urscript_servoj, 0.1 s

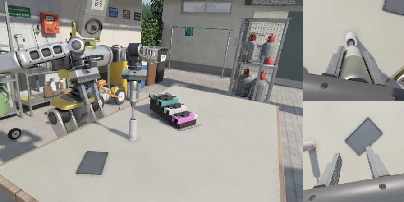R joints 92 78 -72 129 -93 93 50, 385 -301 255, 33 0 -94, 0 -100 0, 45. L joints 94 4 -81 84 -91 91 22, 432 -83 234, 10 -15 -98, -85 -53 -1, 34. Torso joints 369. Base. Camera 963 -850 526, -46 83 -32, 86 51 7
servoj([1.6045, 1.3534, -1.2538, 2.2429, -1.6155, 1.6195, 0.8760]) # right
rq_move(150) # right
servoj([1.6473, 0.0701, -1.4100, 1.4712, -1.5824, 1.5798, 0.3887]) # left
rq_move(177) # left
set_torso([0.369])
set_base([0.000, 0.000, 0.0000])

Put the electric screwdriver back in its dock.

servoj([1.6046, 1.3539, -1.2537, 2.2440, -1.6156, 1.6195, 0.8766]) # right
rq_move(149) # right
servoj([1.5991, 0.0758, -1.4484, 1.4895, -1.6255, 1.5333, 0.3965]) # left
rq_move(200) # left
set_base([0.000, 0.000, -0.0003])
